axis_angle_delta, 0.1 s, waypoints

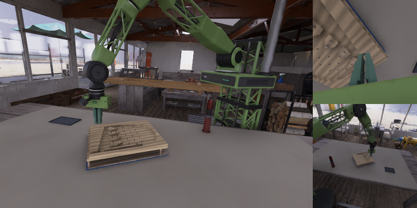R 930 190 85, 0 -3 -100, 92 -40 1, 6. Base. Camera 907 905 379, -33 -91 -26, -94 33 5

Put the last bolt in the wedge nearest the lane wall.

position: -5.9 7.3 -1.0; rotation: 0.96 -0.22 0.15 13.9; gripper: 0.0
base: 0.0 0.0 0.0
